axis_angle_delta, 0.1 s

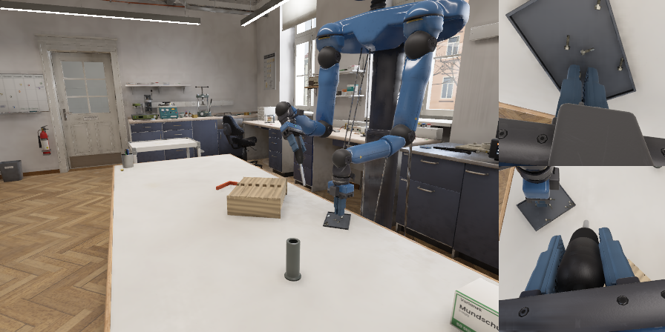R 462 -85 280, 24 64 -73, 96 -4 28, 38. L 424 102 37, -1 0 -100, -14 -99 0, 7. Base. Camera 1428 722 501, -63 -74 -23, -76 65 -2

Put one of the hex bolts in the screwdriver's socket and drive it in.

right position: -1.5 0.3 -0.8; rotation: 0.19 -0.25 0.95 3.0; gripper: 2.8
left gripper: 0.9
